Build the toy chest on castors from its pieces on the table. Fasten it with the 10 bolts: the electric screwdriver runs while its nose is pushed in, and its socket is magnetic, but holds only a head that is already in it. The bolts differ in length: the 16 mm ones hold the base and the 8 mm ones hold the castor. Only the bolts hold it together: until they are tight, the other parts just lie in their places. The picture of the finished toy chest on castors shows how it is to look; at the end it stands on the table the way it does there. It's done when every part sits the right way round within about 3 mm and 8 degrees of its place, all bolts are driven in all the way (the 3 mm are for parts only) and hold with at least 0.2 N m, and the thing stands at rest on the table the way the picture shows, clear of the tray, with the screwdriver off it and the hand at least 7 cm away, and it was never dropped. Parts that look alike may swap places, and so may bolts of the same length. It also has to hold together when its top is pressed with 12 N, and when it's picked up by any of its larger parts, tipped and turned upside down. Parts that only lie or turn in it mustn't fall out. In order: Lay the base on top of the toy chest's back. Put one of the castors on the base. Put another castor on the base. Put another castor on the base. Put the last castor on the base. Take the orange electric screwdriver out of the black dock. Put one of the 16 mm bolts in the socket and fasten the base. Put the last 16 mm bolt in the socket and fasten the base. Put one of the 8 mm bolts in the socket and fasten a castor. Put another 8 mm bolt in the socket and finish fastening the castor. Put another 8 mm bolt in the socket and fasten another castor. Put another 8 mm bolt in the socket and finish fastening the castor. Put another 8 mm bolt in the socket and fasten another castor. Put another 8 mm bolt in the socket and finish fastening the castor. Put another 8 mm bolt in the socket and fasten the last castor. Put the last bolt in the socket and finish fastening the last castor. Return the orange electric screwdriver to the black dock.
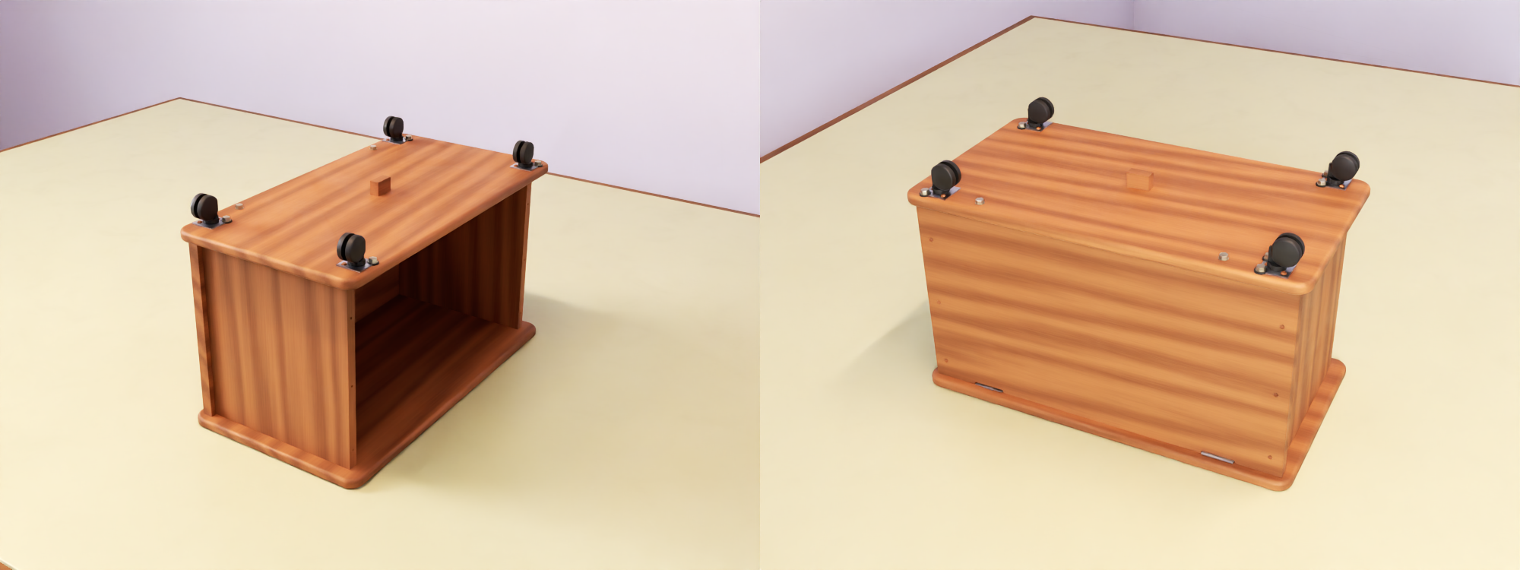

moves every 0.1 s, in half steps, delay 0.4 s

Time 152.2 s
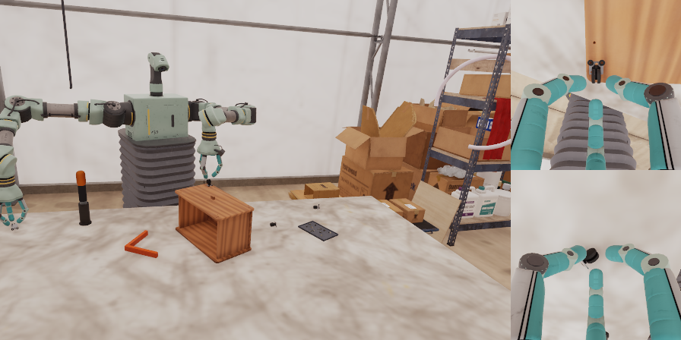C518 R272670555500600500529500596026t500479647i518511646m482511646e258569611 L459622592500600500468500405027t500522646i518489646m482489646e494567653

hold
hold
hold
hold
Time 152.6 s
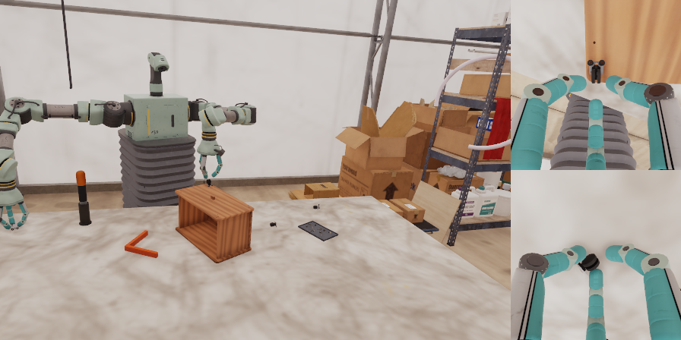C518 R272673555500600500529500596026t500479647i518511646m482511646e258570609 L459622592500600500468500405027t500522646i518489646m482489646e494567653

hold
Re510486483
Rt500502499i498499499m502499499
Rt500505499i495497498m505497498
Rt500504499i495497498
Rt500503499
Rt500502499i497498499m503498499
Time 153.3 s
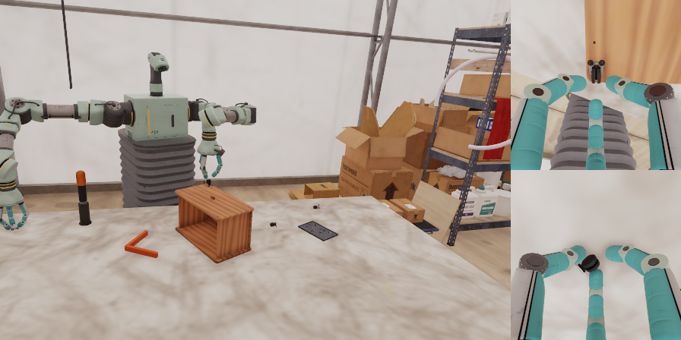C518 R272673555499600500529500596026t500479647i518511646m482511646e259570609 L459622592500600500468500405027t500522646i518489646m482489646e494567653

hold
Rt500501500
Rt500501500
Rm501499500
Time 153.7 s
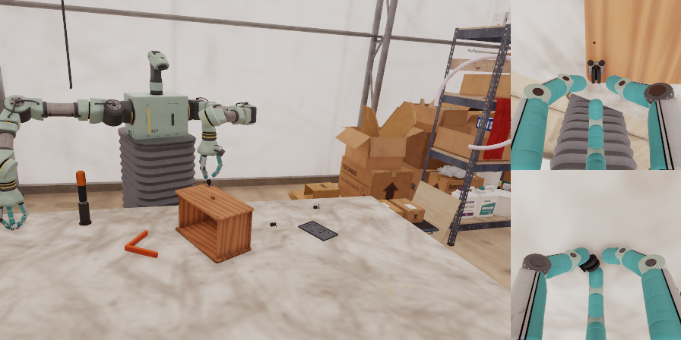C518 R272673555499600500529500596017t500483645i514508645m486508645e260568607 L459622592500600500468500405027t500522646i518489646m482489646e494566653

Rt500502500i499499500
hold
Rm502499499
Rt500502499i499499500m503498499
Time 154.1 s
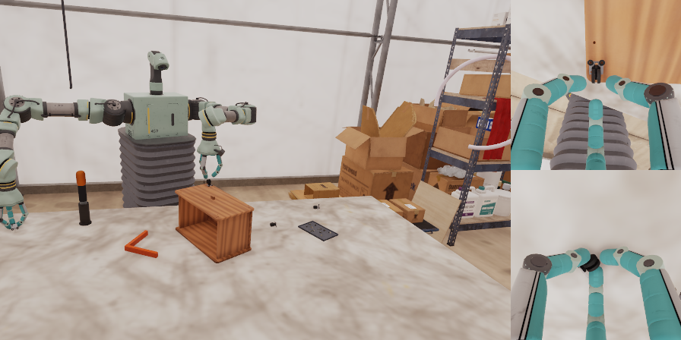C518 R272673555499600500529500596014t500484645i512507644m488507644e260568607 L459622592500600500468500405027t500522646i518489646m482489646e494566653

hold
hold
Ri499500500
hold
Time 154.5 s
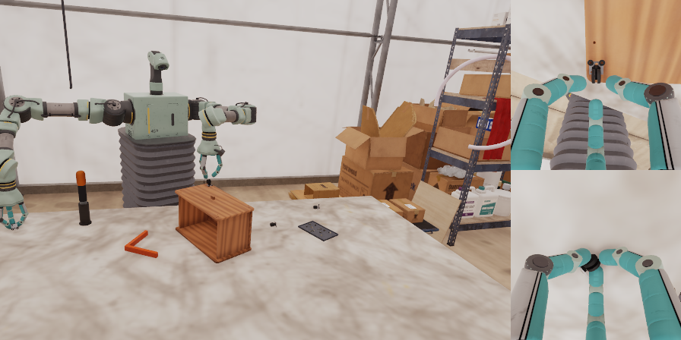C518 R272673555499600500529500596012t500485645i511506644m488507645e259568607 L459622592500600500468500405027t500522646i518489646m482489646e494566653

hold
hold
hold
hold
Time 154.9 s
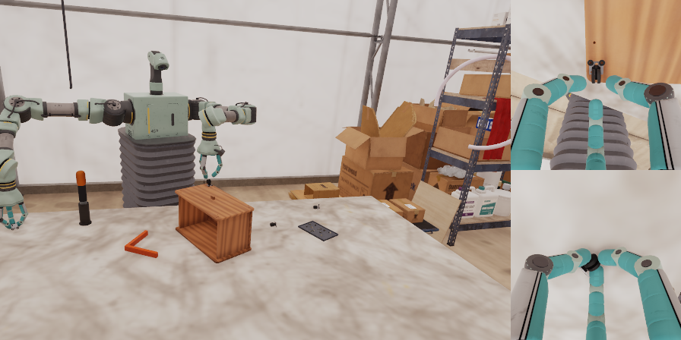C518 R272673555499600500529500596011t500485645i511506644m489507645e259568607 L459622592500600500468500405027t500522646i518489646m482489646e494566653

Rm501497499
hold
hold
hold
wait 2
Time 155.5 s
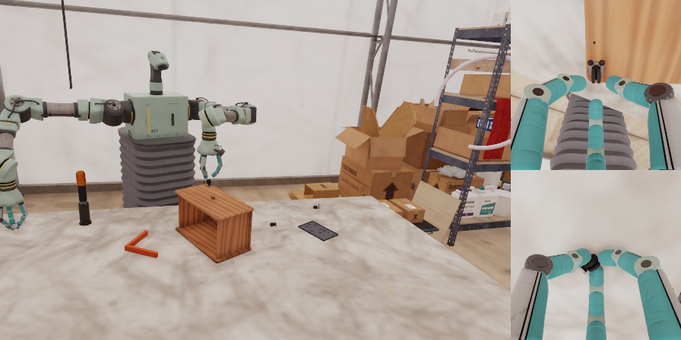C518 R272673555499600500529500596011t500485645i510506644m489507645e259568607 L459622592500600500468500405027t500522646i518489646m482489646e494566653

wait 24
R501490502
R501484502
R503472501499506498500
R508466499500514494500
R518466492498532486500
R531472485496552476500
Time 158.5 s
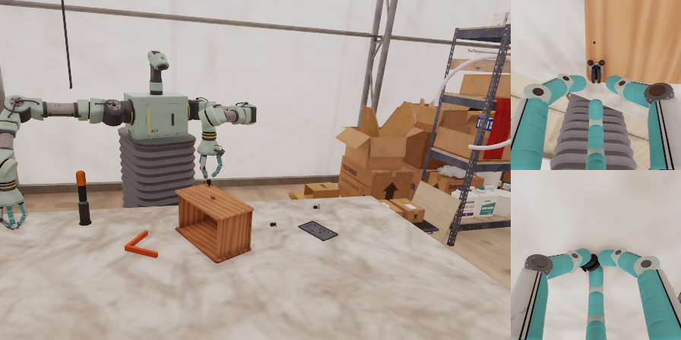C518 R272673555499600500529500596011t500485645i510506644m489507645e259568607 L459622592500600500468500405027t500522646i518489646m482489646e494566653

R539480479498570468500
R546488476501582461500
R549490473506590456500
R553492471509592455500
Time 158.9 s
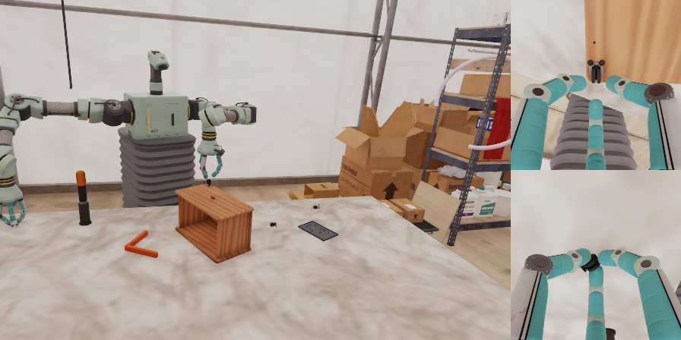C518 R274669554503600500537499593011t500485645i510506644m489507645e259566609 L459622592500600500468500405027t500522646i518489646m482489646e494566653

R555492471515592453500
R555492471519590451500
R555492471525588451500
R555492471529586449500
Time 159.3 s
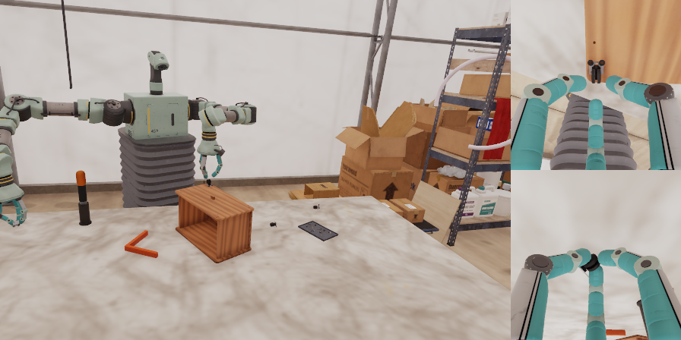C518 R281667551522598495571488570011t500485645i510506644m489507645e258567610 L459622592500600500468500405027t500522646i518489646m482489646e494566653

R555492471534584447500
R555494471538580445500
R555492471541578444500
R557492470544574445500
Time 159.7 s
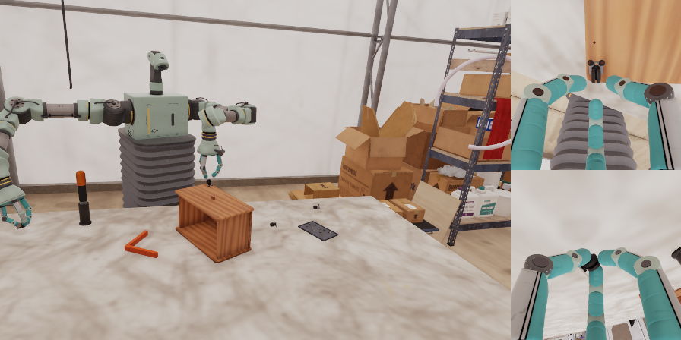C518 R290667546542590490588463528011t500485645i510506644m489507645e259570608 L459622592500600500468500405027t500522646i518489646m482489646e494566653

R557492470550572442500
R557494470554568443500
R554496469558564441500
R552498469560560440500
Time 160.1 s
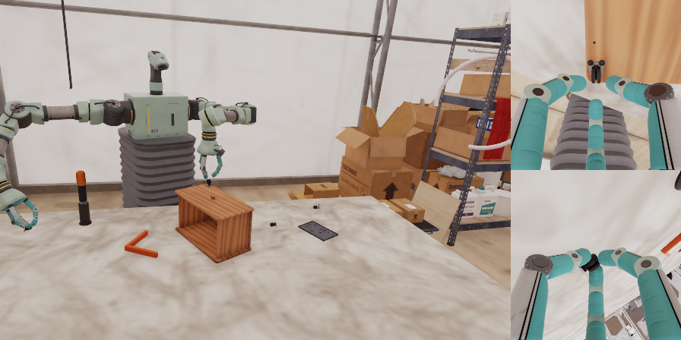C518 R299666541560579486577438482011t500485645i510506644m489507645e261573604 L459622592500600500468500405027t500522646i518489646m482489646e494566653

R553498471561554440500
R551500472560548442500
R545504477553538450500e548548454
R536508483542530461500m502498499
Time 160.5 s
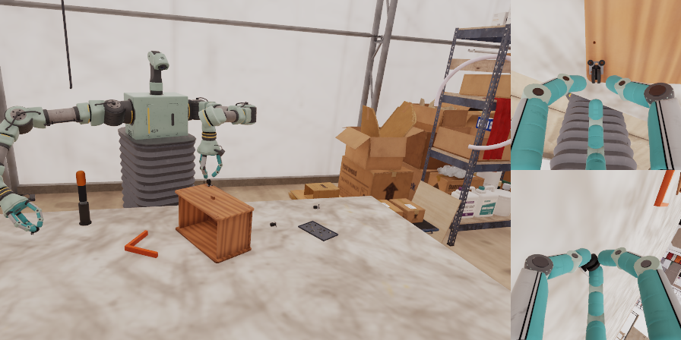C518 R308665536575563482543432441011t500485645i510506644m489507645e265578599 L459622592500600500468500405027t500522646i518489646m482489646e494566653

R524510490526518474500
R513510495514510486500
hold
hold
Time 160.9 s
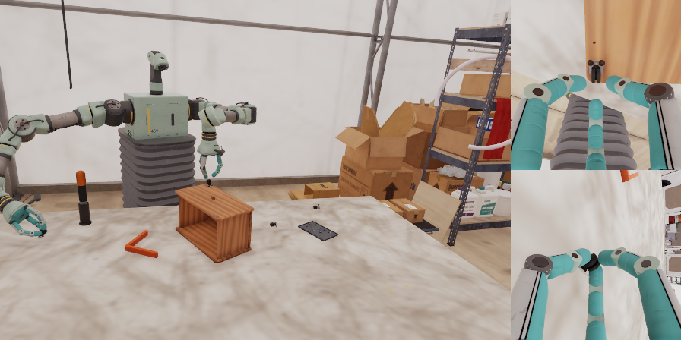C518 R315665532586546479507447415011t500485645i510506644m489507645e271585592 L459622592500600500468500405027t500522646i518489646m482489646e494566653

R502500504
hold
hold
hold
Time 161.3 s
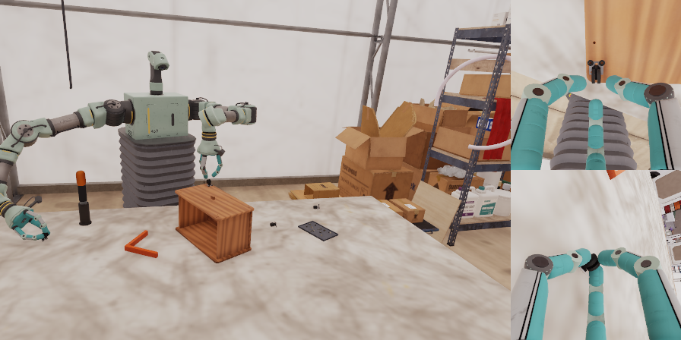C518 R317667530589540477498455411011t500485645i510506644m489507645e275589589 L459622592500600500468500405027t500522646i518489646m482489646e494566653

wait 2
R502500504
R503502501
R503506501498500501500
R503508501
R501508502
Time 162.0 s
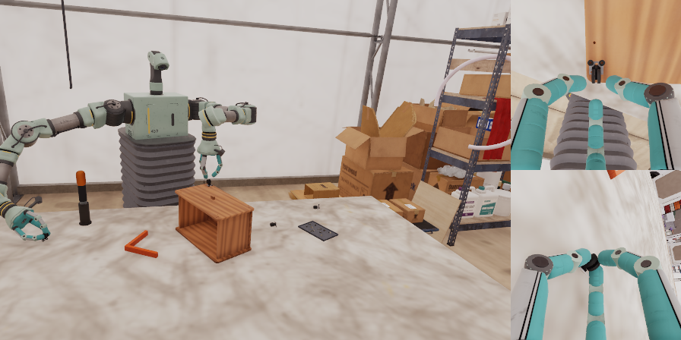C518 R318667530589540477498455411011t500485645i510506644m489507645e275589589 L459622592500600500468500405027t500522646i518489646m482489646e494566653

R499506503
R495502504
R493500505
R492498506
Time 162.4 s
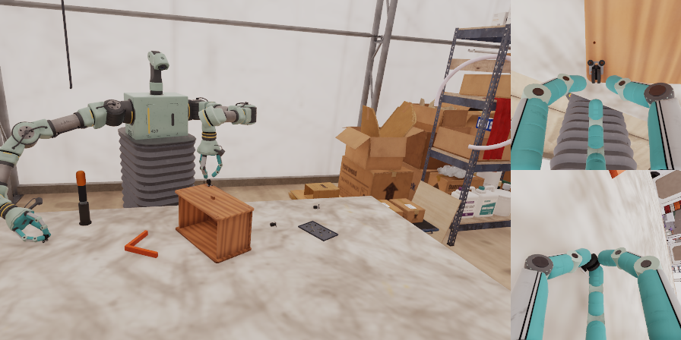C518 R318669530589540477498454411011t500485645i510506644m489507645e276590588 L459622592500600500468500405027t500522646i518489646m482489646e494566653

R492496506
R492498506
R492498506
R492500506
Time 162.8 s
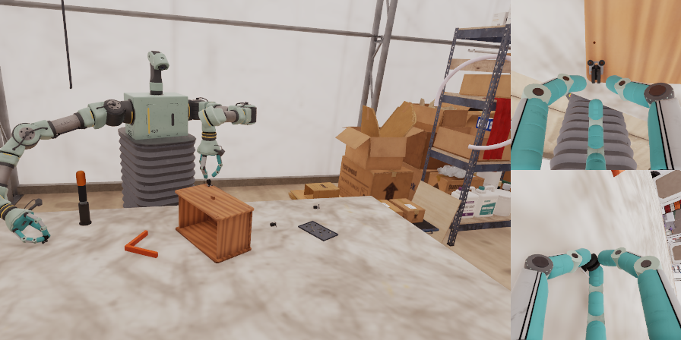C518 R317670530589540477498454411011t500485645i510506644m489507645e276591588 L459622592500600500468500405027t500522646i518489646m482489646e494566653

R492500506
R492500506
R492502506m502498499
R492502506
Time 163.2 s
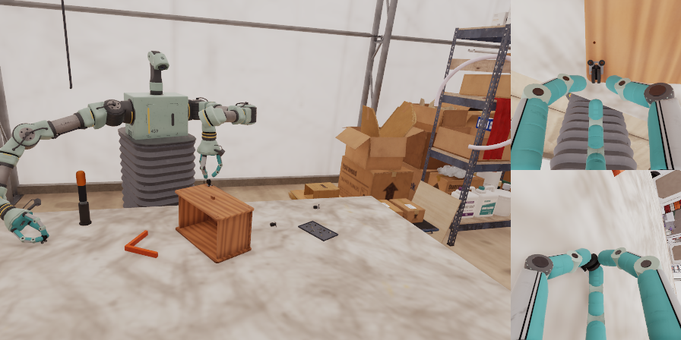C518 R316670531589540477498454411011t500485645i510506644m489507645e276592588 L459622592500600500468500405027t500522646i518489646m482489646e494566653

R493502505
R493502505
R493504505
R493504505
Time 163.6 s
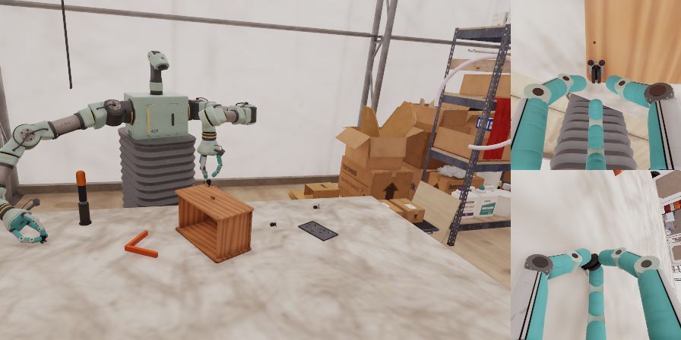C518 R314670531589540477498454411011t500485645i511506644m489507645e276592588 L459622592500600500468500405027t500522646i518489646m482489646e494566653

R493506505
hold
R500502504
hold
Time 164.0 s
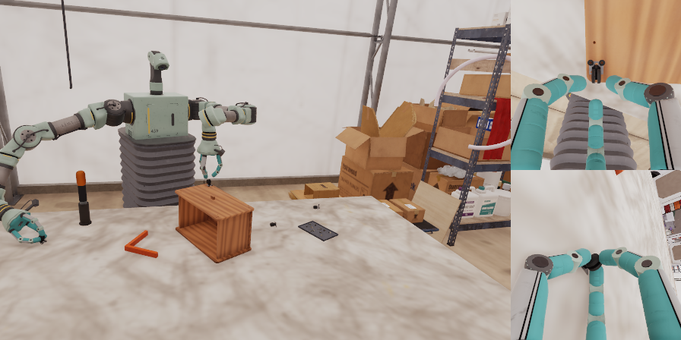C518 R313671531589540477498454411011t500485645i511507644m489508645e277593588 L459622592500600500468500405027t500522646i518489646m482489646e494566653

R502500504
hold
hold
hold
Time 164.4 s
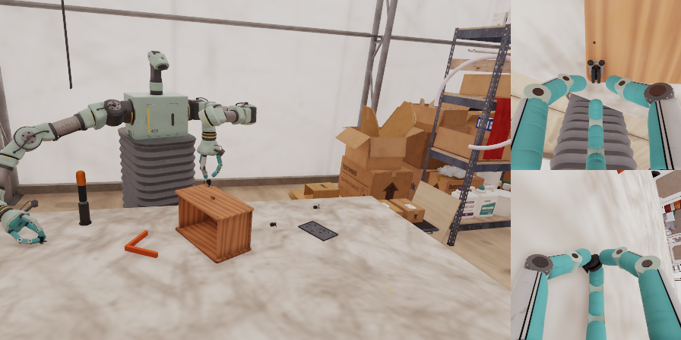C518 R312672532589540477498454411012t500485645i511507645m489507645e277594588 L459622592500600500468500405027t500522646i518489646m482489646e494566653

hold
Re480518526
hold
hold
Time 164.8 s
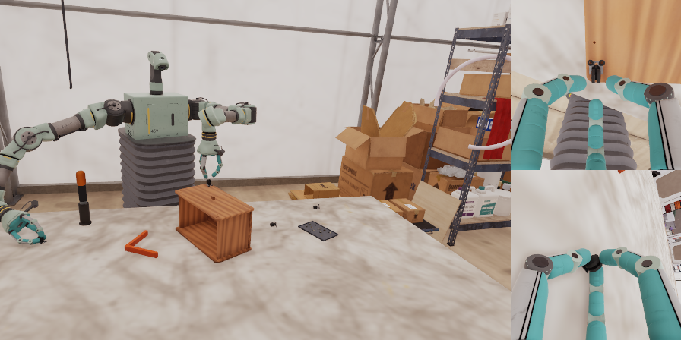C518 R312672532589540477498454411012t500485645i511507645m489507645e277594588 L459622592500600500468500405027t500522646i518489646m482489646e494566653

hold
hold
hold
hold
hold
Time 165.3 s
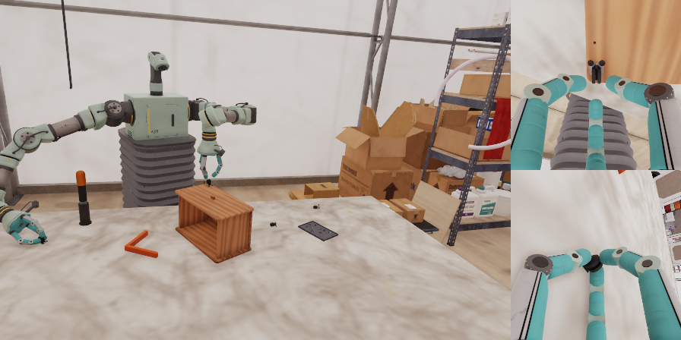C518 R313673532589540477498454411012t500485645i512507645m489508645e275596591 L459622592500600500468500405027t500522646i518489646m482489646e494566653

Rt500501500i499499500m501499500
Rt500501500i500500501m501500500 L500498504
Rt500498500i501501500m499501500
Rt500497500i503502500m497501500
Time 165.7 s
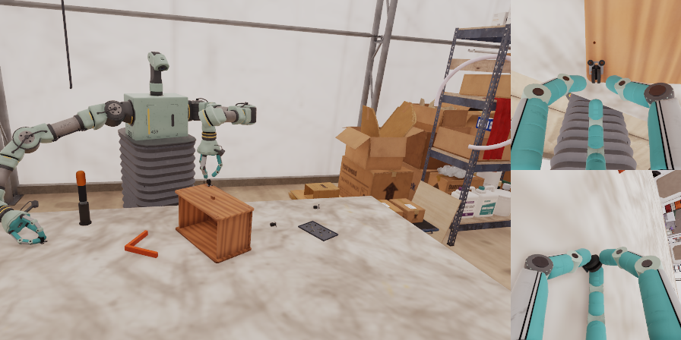C518 R312672532589540477498454411012t500485645i511507645m489507645e274596591 L459622592500600500468500405027t500522646i518489646m482489646e494566653

Rt500496500m497501500
Ri503502500m497502500
Rt500498501i504502501m496502501
Rt500498501i504502501m496502501
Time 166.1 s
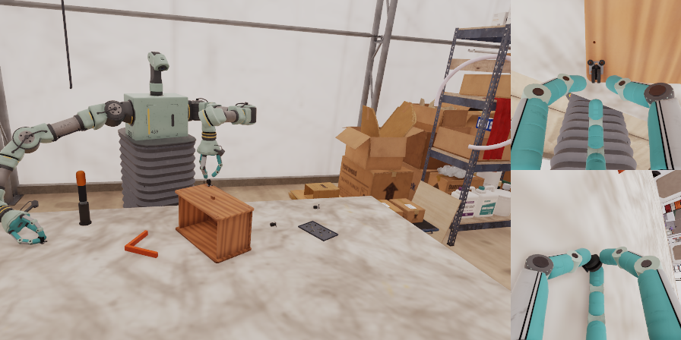C518 R312672532589540477498454411013t500484645i512507645m489508645e274596591 L458622592500600500468500405027t500522646i518489646m482489646e494566653

R499496503t500492501i509505501m490504501
Rt500492500m489505501
R495492504t500493500i507504500m488505501
R490486506t500493500i505503500m487505501
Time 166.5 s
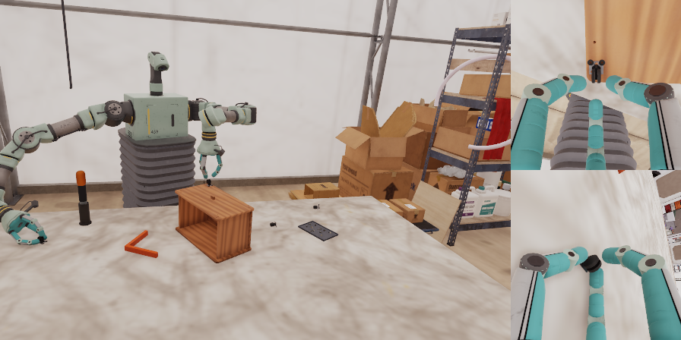C518 R312672532589540477498454411020t500480646i515509645m485510645e274596591 L458622592500600500468500405027t500522646i518489646m482489646e494566653

R483474507t500493500m488504501
R480458508t500497501m490503501
R483446507495498504500
R490440506488494507500t500501500m502499500
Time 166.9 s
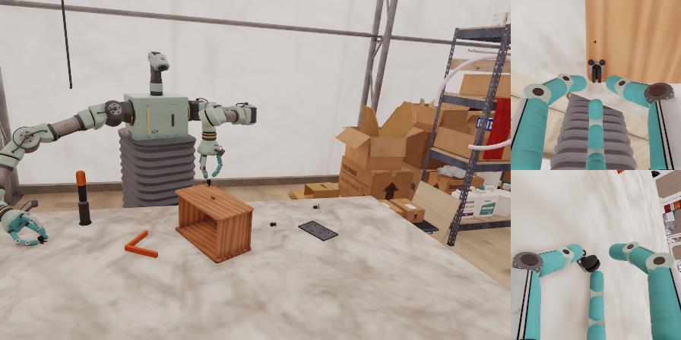C518 R312672532589540477498454411036t500474646i523513646m479514646e274596591 L459622592500600500468500405027t500522646i518489646m482489646e494566653

R496446506472486516500t500502500m504498500
R500460504454476526500m505498500
R503474503438466534500t500501500m505498500
R504486500428458541500t500504499i496497499m504498499
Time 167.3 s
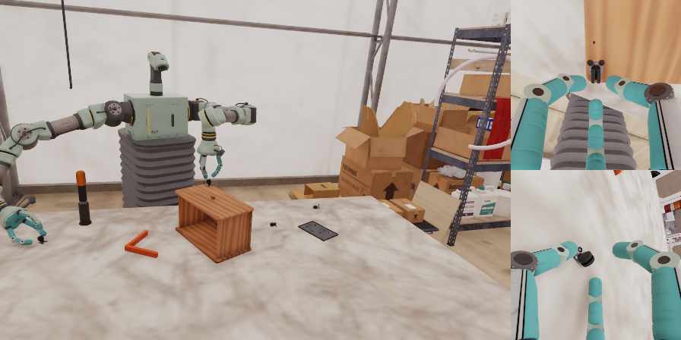C518 R309668532588541477498454411050t500468647i526515646m467518647e272592593 L458622592500600500468500405027t500522646i518489646m482489646e494566653

R504492500424452542500t500505498i494496498m505497498
R504496500423446543500t500501500i500500501m501499500
R505496502423444545500i501501501m500500501
R505496502423442545500
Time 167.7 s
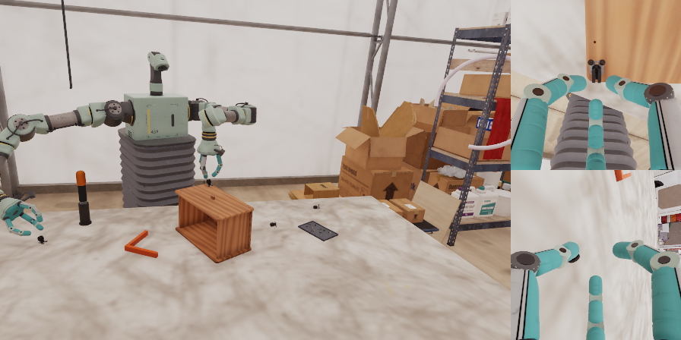C518 R309661533586545477512439422046t500470647i526515646m472516647e268584595 L459622592500600500468500405027t500522646i518489646m482489646e494566653

R505496502425440544500m501500500
R503496501427436543500
R504496500429434543500
R504496500431432542500
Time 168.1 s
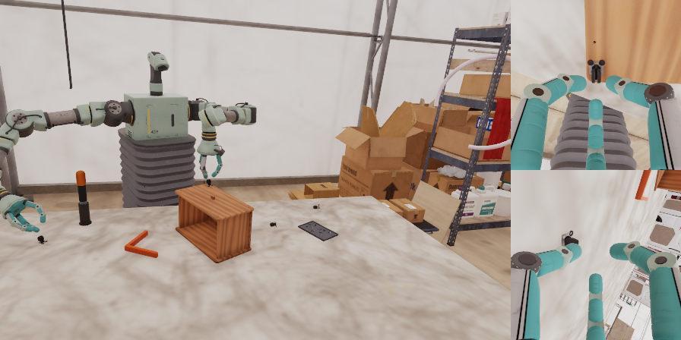C518 R310661532581555479543420458040t500472646i524514646m475514646e267580597 L458622592500600500468500405027t500522646i518489646m482489646e494566653

R504496500433430541500t500502499i497498499m503498499
R505496502436428540500t500505498i495497498m505497498
R505496502439426541500t500504499
R505496502441424540500t500503499i496498499m504498499
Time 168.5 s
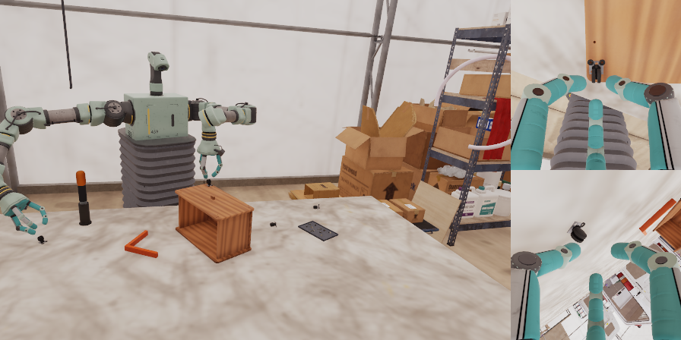C518 R310662532574565481567426507041t500472647i524514646m475515646e265577598 L458622592500600500468500405027t500522646i518489646m482489646e494566653

R504496500441422540500i498499500
R504496500443420539500t500497501i503502502m497502502
R504496500446418538500t500498502m497502502
R505496502448416537500
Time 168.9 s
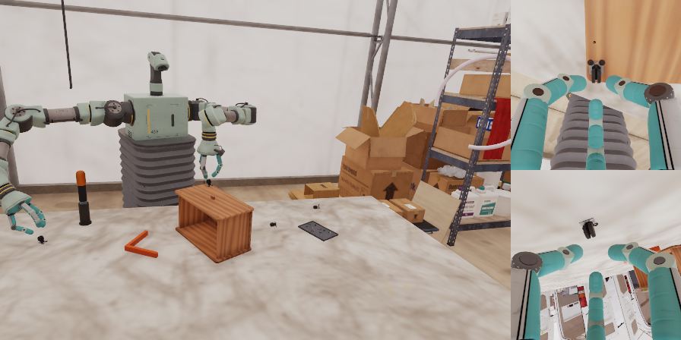C518 R310662532566573483568451555033t500475645i521512645m479512645e265576599 L459622592500600500468500405027t500522646i518489646m482489646e494566653

R505496502452414535500t500501500i498499500m501499500
R505496502454412536500t500501500i500500501m499500500
R504496500456412536500i500499500m500499500
R504496500458410535500i501500500
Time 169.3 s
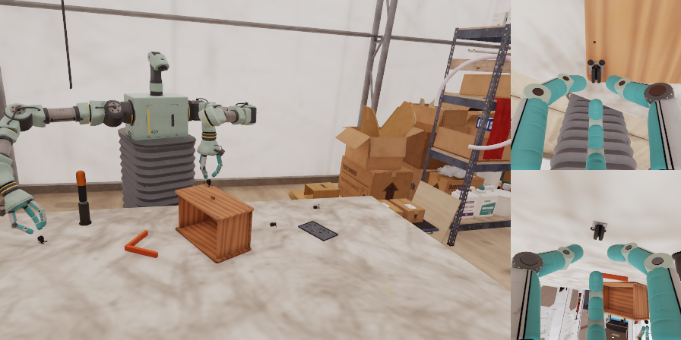C518 R311662532557581485544485588034t500474646i521513646m479513646e265575599 L459622592500600500468500405027t500522646i518489646m482489646e494566653

R504498500462408533500
R504496500464408532500
R505498502466406532500t500501500i499500500m501500500
R505496502467406531500
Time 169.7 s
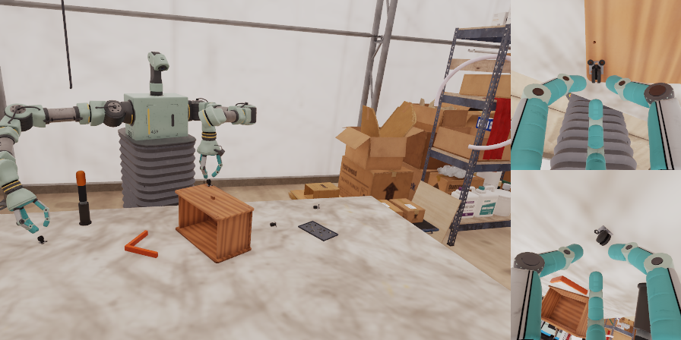C518 R311662532548587488501513599034t500475647i522513647m478513646e265575598 L459622592500600500468500405027t500522646i518489646m482489646e494566653

R505498502472404531500t500502499i497499499m503499499
R505496502476402530500t500501500i499500500m501500500
R505498502477402529500t500502499i498499499m502499499
R505496502479400528500t500504499i495497498m504497498
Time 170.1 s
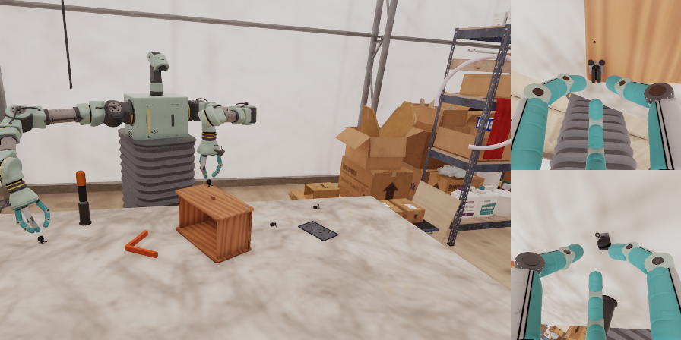C518 R311663532538592491452528583034t500475647i522512647m478512646e266576597 L459622592500600500468500405027t500522646i518489646m482489646e494566653

R505496502484400528500e520514476
R504496500486400528500
R504496500489398526500m502499500
R505498502491398525500t500497501i504502502m497502502
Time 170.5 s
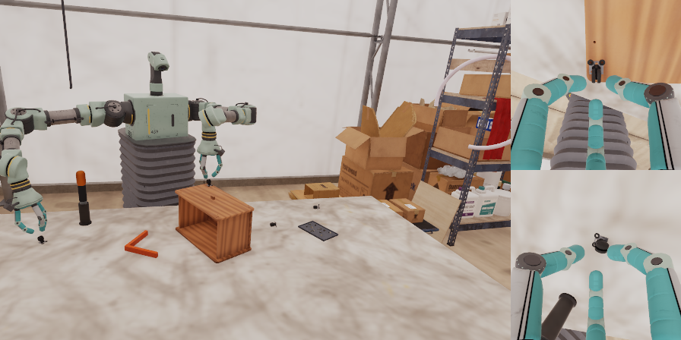C518 R312663532527596494415527545031t500477646i520512646m480512646e268578595 L459622592500600500468500405027t500522646i518489646m482489646e494566653

R505500502495400524500t500499501i502501502m498501502
R505498502497402523500t500502500i498499500m502499500
R505498502500414520500t500499501i501501501m499501501
R503496503501430517500
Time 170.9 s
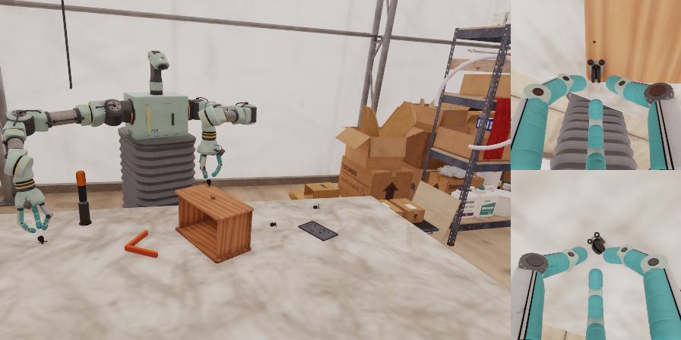C518 R312663532516599497401516493022t500480645i516509644m484509644e271580592 L458622592500600500468500405027t500522646i518489646m482489646e494566653

R503496501502452510500
R501496502500472506500t500499500
Ri501500500
hold
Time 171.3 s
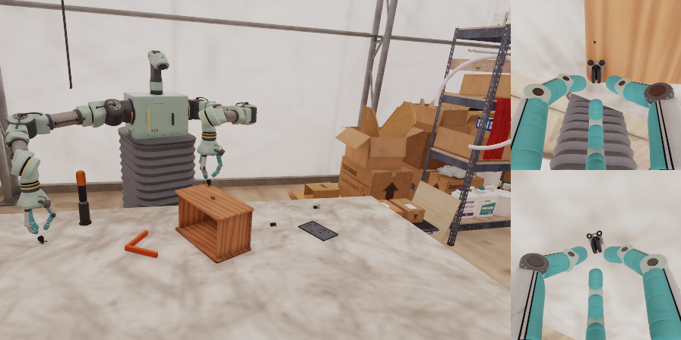C518 R312663532505600500416504445023t500480646i516510646m483510646e273582589 L459622592500600500468500405027t500522646i518489646m482489646e494566653

hold
hold
hold
hold
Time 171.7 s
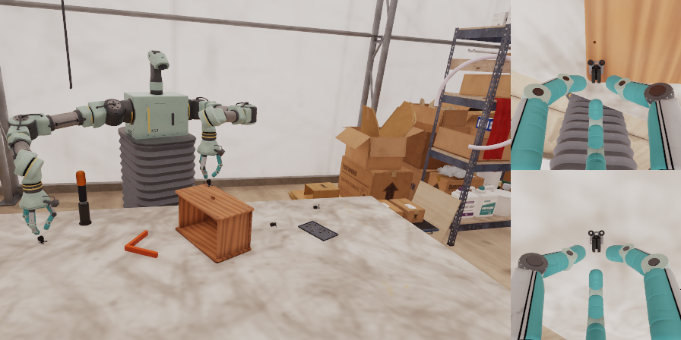C518 R312663532500600501430501429028t500478647i519511647m481511647e275583588 L459622592500600500468500405027t500522646i518489646m482489646e494566653

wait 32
R499502503
R499510503
R497522503
R497530503
R497536503
R499536503
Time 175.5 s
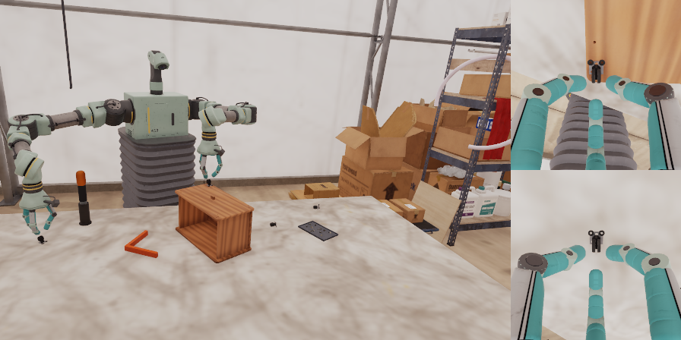C518 R312663532500600501430500429028t500478647i519511646m481511647e275583588 L459622592500600500468500405027t500522646i518489646m482489646e494566653

R499530503
R502524504
R500516504
hold
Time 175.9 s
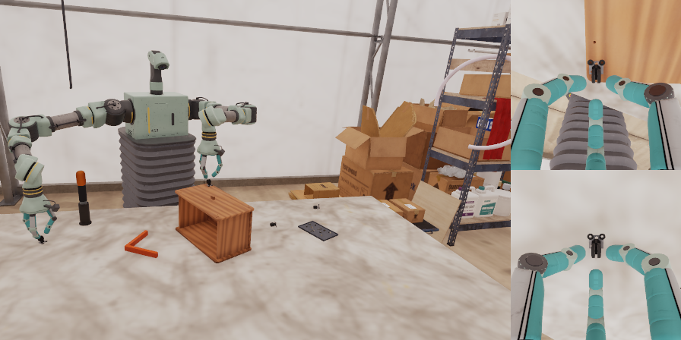C518 R312668532500600501430500429028t500478647i519511646m481511647e276585587 L459622592500600500468500405027t500522646i518489646m482489646e494566653

R501502502
hold
R501498502
hold
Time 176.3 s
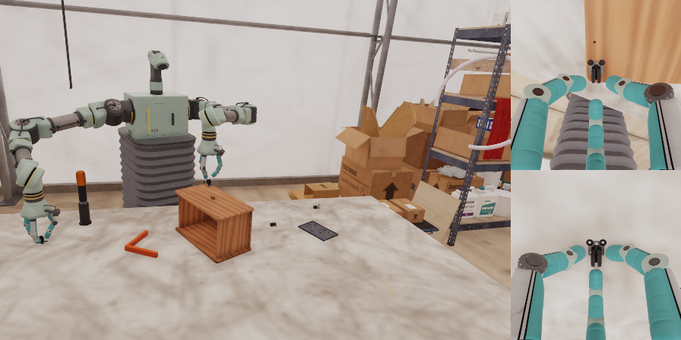C518 R312672532500600501430501429028t500478647i519511646m481511647e276586587 L458622592500600500468500405027t500522646i518489646m482489646e494566653

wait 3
Rt500502499i498499499m502499499
Rt500505498i493496497m507496497
Rt500507497i492495496m508495496
Rt500505498m507496497
Ri496498499
Rt500502500
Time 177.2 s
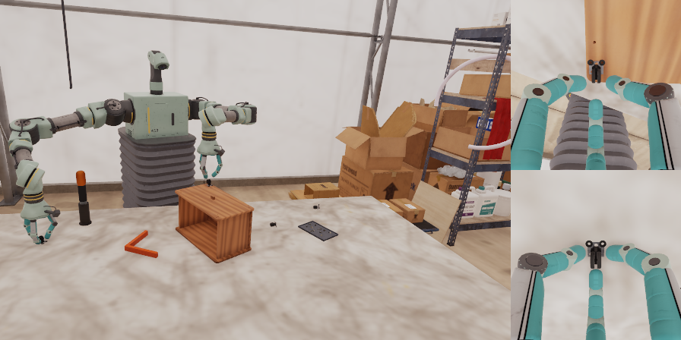C518 R312673532500600501430500429028t500478646i519511646m481511646e277587587 L459622592500600500468500405027t500522646i518489646m482489646e494566653

hold
Ri498499499m502499500
Rt500503500i497498499
Rt500503499m503498499
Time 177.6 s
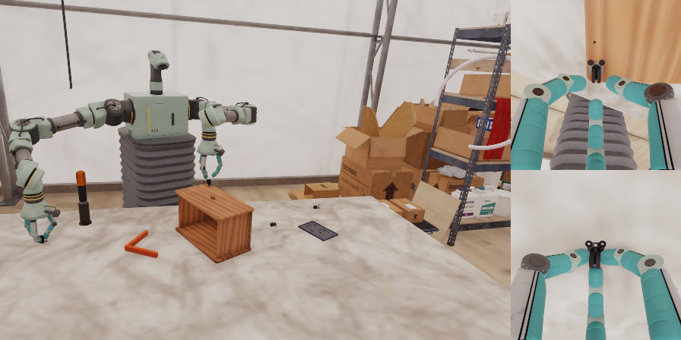C518 R312673532500600501430500429013t500484644i512507643m488507643e277587587 L459622592500600500468500405027t500522646i518489646m482489646e494566653

hold
Rt500503499i496497499m504498499
Ri496497498
hold
